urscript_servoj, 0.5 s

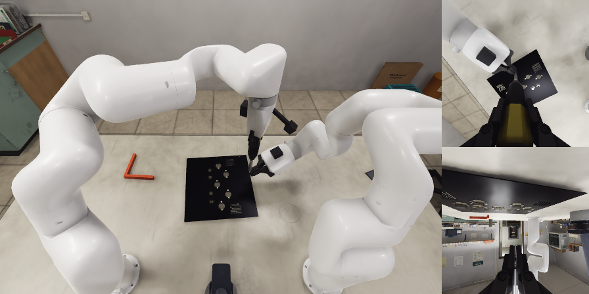R joints 0 18 -2 133 62 82 28, 399 -133 119, -32 87 -37, -94 -34 0, 2. L joints 36 15 20 85 -5 81 119, 390 -110 317, 0 -1 -100, -89 45 -1, 33. Camera -82 0 806, 66 0 -75, 0 -100 0
servoj([0.0074, 0.3087, -0.0297, 2.3135, 1.0762, 1.4244, 0.4828]) # right
rq_move(249) # right
servoj([0.6353, 0.2536, 0.3442, 1.4869, -0.0814, 1.4063, 2.0853]) # left
rq_move(161) # left

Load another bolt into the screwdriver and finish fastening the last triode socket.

servoj([0.0069, 0.2971, -0.0299, 2.3146, 1.0743, 1.4299, 0.4918]) # right
rq_move(255) # right
servoj([0.6355, 0.2535, 0.3443, 1.4833, -0.0817, 1.4097, 2.0854]) # left
rq_move(255) # left
